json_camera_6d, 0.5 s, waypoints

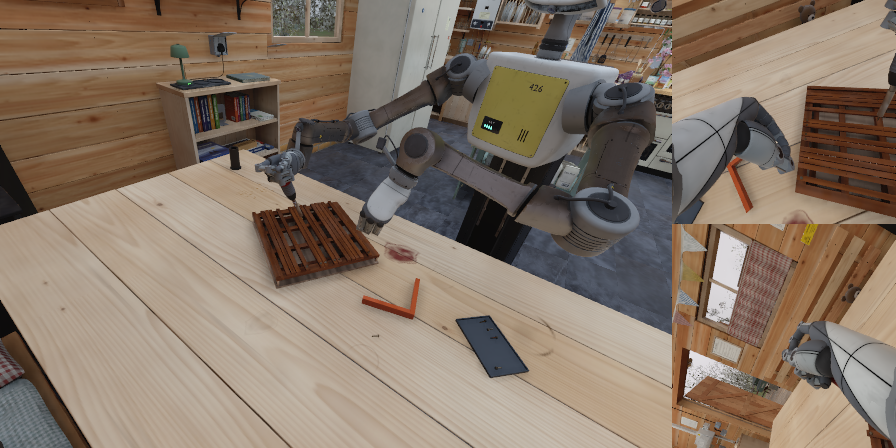R -101 -125 719, 53 35 -77, -85 30 -44, 0, tips 25 83 120, 25 84 100, 6 43 75, -12 37 68. L 78 1 772, -14 48 87, 56 -68 47, 0, tips 19 -46 122, 20 -56 123, 7 -47 74, -11 -45 66. Base. Camera 605, 9 -82 -57
{"right": {"position": [-0.101, -0.125, 0.719], "rotation": [-0.076, -0.889, -0.452, -0.846, 0.297, -0.442], "gripper": 0.000, "thumb": [0.025, 0.083, 0.120], "index": [0.025, 0.084, 0.100], "middle": [0.006, 0.043, 0.075], "ring": [-0.012, 0.037, 0.068]}, "left": {"position": [0.078, 0.001, 0.772], "rotation": [-0.813, -0.556, 0.172, 0.564, -0.680, 0.468], "gripper": 0.000, "thumb": [0.019, -0.046, 0.122], "index": [0.020, -0.056, 0.123], "middle": [0.007, -0.047, 0.074], "ring": [-0.011, -0.045, 0.066]}, "base": [0.000, 0.000, 0.000]}

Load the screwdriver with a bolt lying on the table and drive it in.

{"right": {"position": [-0.131, -0.147, 0.782], "rotation": [0.166, -0.812, -0.560, -0.831, 0.190, -0.523], "gripper": 0.000, "thumb": [0.028, 0.096, 0.109], "index": [0.025, 0.078, 0.099], "middle": [0.006, 0.044, 0.071], "ring": [-0.013, 0.039, 0.065]}, "left": {"position": [0.037, -0.009, 0.823], "rotation": [-0.790, -0.458, 0.408, 0.600, -0.442, 0.666], "gripper": 0.000, "thumb": [0.019, -0.047, 0.121], "index": [0.020, -0.055, 0.122], "middle": [0.007, -0.048, 0.074], "ring": [-0.011, -0.045, 0.067]}, "base": [0.000, 0.000, 0.000]}
